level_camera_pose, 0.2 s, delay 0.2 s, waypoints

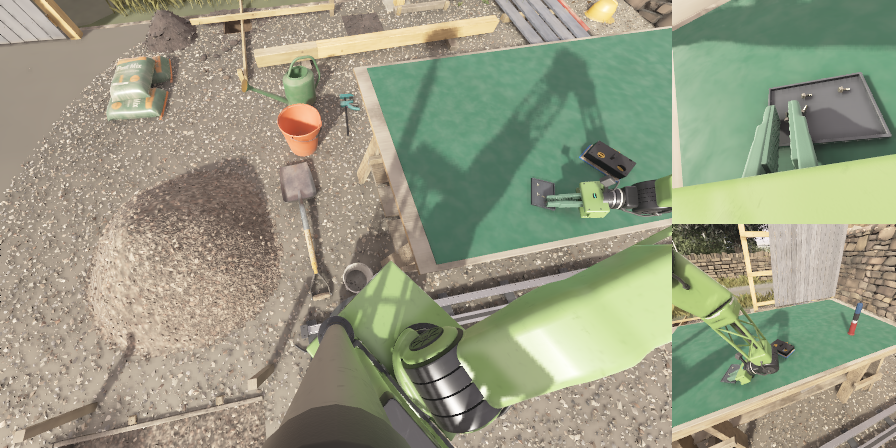R 730 702 357, -85 49 19, 22 0 98, 13. Base. Camera 713, 0 93 36, 100 0 0
R683675339415549519522500598013 B500500500

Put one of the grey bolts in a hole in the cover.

R683676339415549520523500597009 B499500500
